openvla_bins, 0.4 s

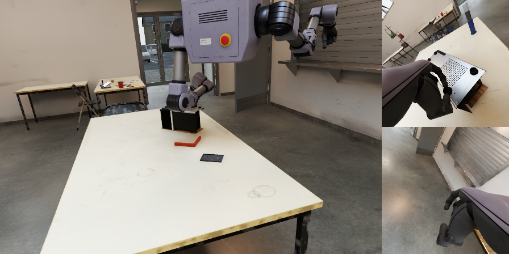R 808 -472 1469, 7 94 33, 54 -32 78, 20, tips 15 22 108, 23 71 109, 5 43 74, -11 40 66, -27 37 59. L 7 -128 1606, 7 94 33, 65 21 -73, 8, tips 15 -28 109, 22 -58 110, 5 -44 66, -12 -42 58, -28 -39 53. Base. Camera 591, -7 -94 -33

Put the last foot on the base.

128 128 128 128 128 128 53 128 128 128 128 128 128 128 128 128 128 128 128 128 128 128 129 132 130 128 128 128 0 128 128 128 128 128 128 128 128 128 128 128 128 128 128 128 128 128 128
